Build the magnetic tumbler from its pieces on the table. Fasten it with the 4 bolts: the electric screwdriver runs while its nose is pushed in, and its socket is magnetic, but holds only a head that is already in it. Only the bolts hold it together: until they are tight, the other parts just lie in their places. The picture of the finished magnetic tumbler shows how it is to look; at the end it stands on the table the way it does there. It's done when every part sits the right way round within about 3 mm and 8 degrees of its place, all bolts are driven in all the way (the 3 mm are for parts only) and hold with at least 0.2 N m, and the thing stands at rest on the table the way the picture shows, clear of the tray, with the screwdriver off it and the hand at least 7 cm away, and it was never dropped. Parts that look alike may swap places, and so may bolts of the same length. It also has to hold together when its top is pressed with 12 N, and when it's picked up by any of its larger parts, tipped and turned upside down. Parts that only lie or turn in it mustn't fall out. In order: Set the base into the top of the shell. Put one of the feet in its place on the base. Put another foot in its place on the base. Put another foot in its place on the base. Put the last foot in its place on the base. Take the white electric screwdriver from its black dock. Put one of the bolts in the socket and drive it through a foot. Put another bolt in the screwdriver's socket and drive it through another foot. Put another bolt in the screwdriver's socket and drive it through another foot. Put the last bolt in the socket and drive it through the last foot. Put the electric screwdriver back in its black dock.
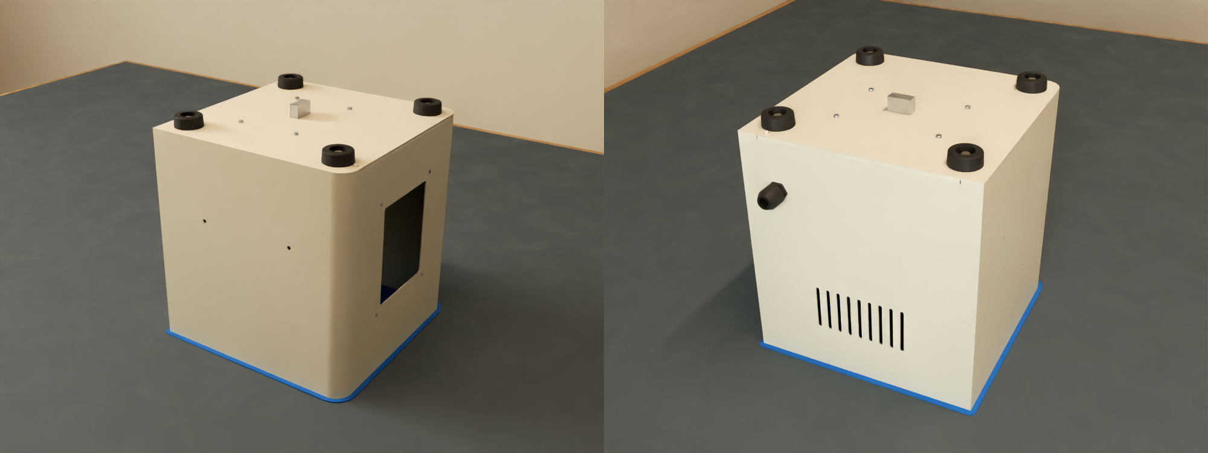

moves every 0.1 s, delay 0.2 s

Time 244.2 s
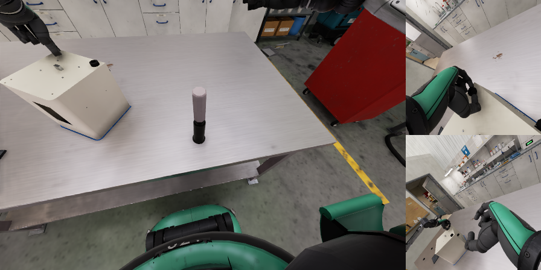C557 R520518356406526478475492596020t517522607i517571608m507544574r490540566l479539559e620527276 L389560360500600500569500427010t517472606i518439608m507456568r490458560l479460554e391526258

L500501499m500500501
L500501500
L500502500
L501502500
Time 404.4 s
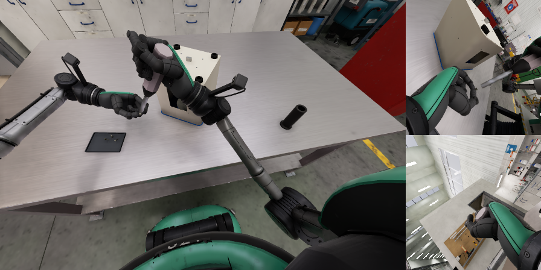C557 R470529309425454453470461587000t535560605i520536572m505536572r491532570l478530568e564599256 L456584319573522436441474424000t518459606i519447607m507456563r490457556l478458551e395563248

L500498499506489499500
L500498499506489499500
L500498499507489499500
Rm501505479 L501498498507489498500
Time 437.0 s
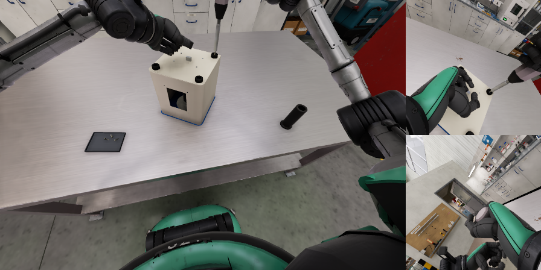C557 R499506363408494461462488592000t535561605i520536572m505536572r491532570l478530568e595551296 L494547358580554527543480412004t518467606i518439608m506456574r490460566l479462559e403540269

hold
R500500499
hold
R500500499
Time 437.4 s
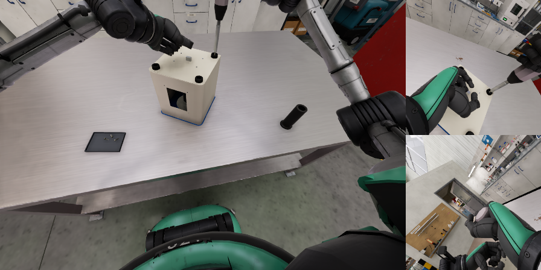C557 R499507363408494461462488592000t535561605i520536572m505536572r491532570l478530568e595551296 L494547358580554527543480412004t518467606i518439608m506456574r490460566l479462559e403540269

hold
R500499499
Rm499505479
hold
R500498499
Rm500505479
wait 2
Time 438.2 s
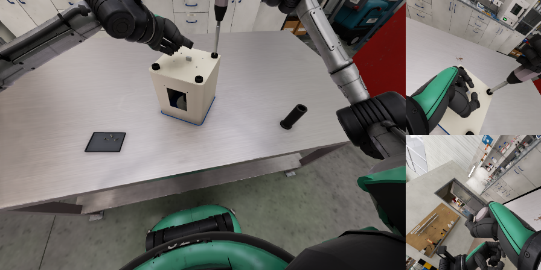C557 R499507363408494461462488592000t535561605i520536572m505536572r491532570l478530568e595551296 L494547358580554527543480412004t518467606i518439608m506456574r490460566l479462559e403540269

hold
hold
Rr499507477
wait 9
Rr500507477
Rm501505479
hold
Ri501507482
hold
hold
Rm500505479
R500498499
R499497499
hold
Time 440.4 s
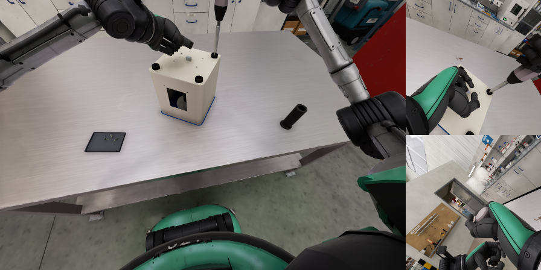C557 R499507363408494461462488592000t535561605i520536572m506536572r491532570l478530568e595551296 L494547358580554527543480412004t518467606i518439608m506456574r490460566l479462559e403540269

hold
R501499499
R501500499
hold
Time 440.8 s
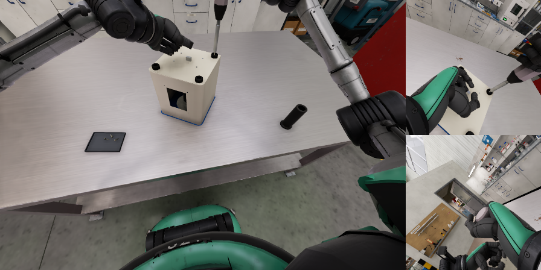C557 R498507363408494461462488592000t535561605i520536572m506536572r491532570l478530568e595551296 L494547358580554527543480412004t518467606i518439608m506456574r490460566l479462559e403540269

R500500499
Rr499507477
R500500499
R500500499
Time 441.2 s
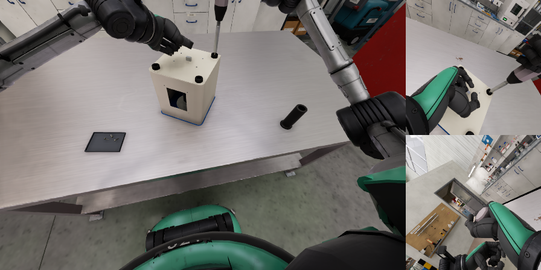C557 R499507363408494461462488592000t535561605i520536572m506536572r491532570l478530568e595551296 L494547358580554527543480412004t518467606i518439608m506456574r490460566l479462559e403540269

R500500499
hold
R500500499
hold
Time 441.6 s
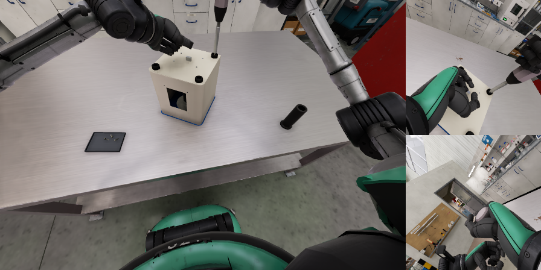C557 R499508363408494461462488592000t535561605i520536572m506536572r491532570l478530568e595552296 L494547358580554527543480412004t518467606i518439608m506456574r490460566l479462559e403540269

hold
R500500499
hold
R500499499
hold
Rr500507477
Rm499505479
hold
hold
Rm500505479
hold
hold
hold
hold
hold
hold
hold
Ri501507481
hold
Rr499507477
hold
hold
hold
hold
hold
hold
hold
hold
Rm501505479
hold
Rr500507477
hold
Rm500505479
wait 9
Rr499507477
hold
hold
hold
hold
hold
hold
hold
hold
R500498500
hold
hold
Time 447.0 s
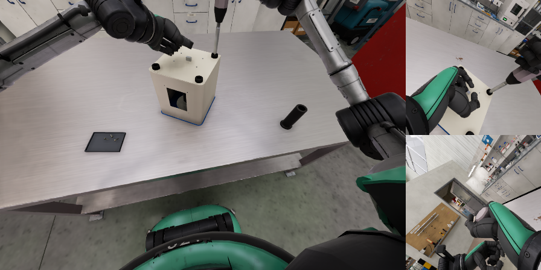C557 R499508363408494461462488592000t535561605i520536572m506536572r491532570l478530568e595552296 L494547358580554527543480412004t518467606i518439608m506456574r490460566l479462559e403540269

R499498499m499505479
hold
R500499500r500507477
R501500500m500505479
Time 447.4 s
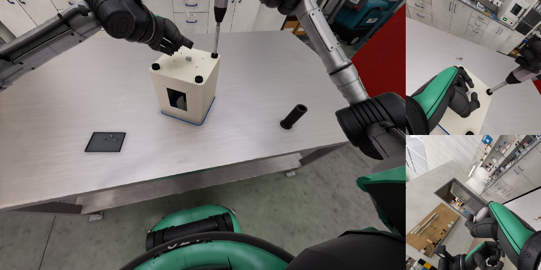C557 R498508363408494461462488592000t535561605i520536572m505536572r491532570l478530568e594552296 L494547358580554527543480412004t518467606i518439608m506456574r490460566l479462559e403540269

hold
R500499499i500507482
hold
hold
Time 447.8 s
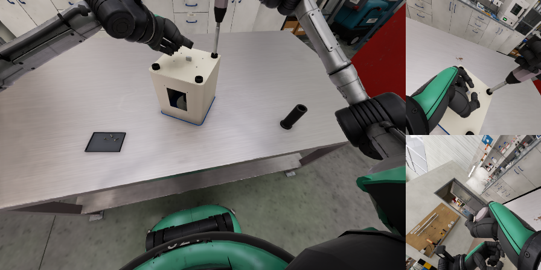C557 R498508363408494461462488592000t535561605i520536572m505536572r491532570l478530568e594552296 L494547358580554527543480412004t518467606i518439608m506456574r490460566l479462559e403540269

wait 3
Ri501507482
hold
hold
Rl499510476
hold
hold
Rr499507477
hold
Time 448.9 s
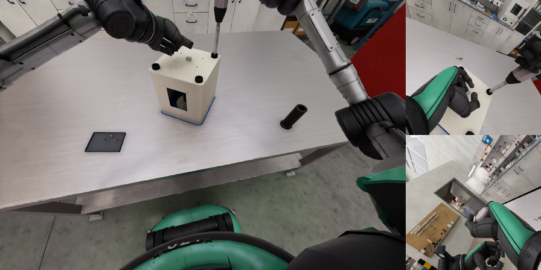C557 R498508363408494461462488592000t535561605i520536572m506535572r491532570l479530568e594552296 L494547358580554527543480412004t518467606i518439608m506456574r490460566l479462559e403540269

hold
Rm501505479
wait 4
Rm500505479
hold
hold
Rr500507477
hold
R500498499
R500497499
hold
R499498498
hold
hold
hold
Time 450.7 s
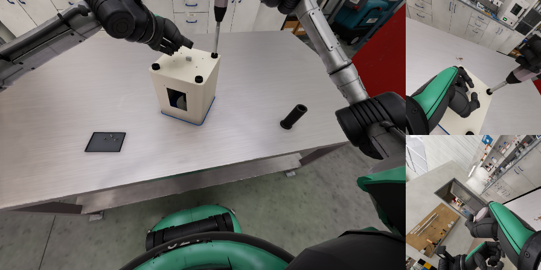C557 R498507363408494461462488592000t535561605i520536572m506535572r491532570l479530568e594552296 L494547358580554527543480412004t518467606i518439608m506456574r490460566l479462559e403540269

R500499499i501507481
R500500499
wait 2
R499500499
hold
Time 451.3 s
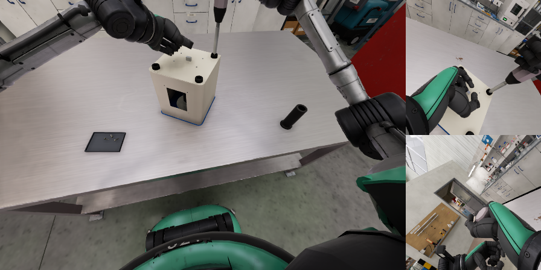C557 R498508363408494461462488592000t535561605i520536572m506535572r491532570l479530568e594552296 L494547358580554527543480412004t518467606i518439608m506456574r490460566l479462559e403540269

R500500499
Rr499507477
R500500499
hold
R500499499
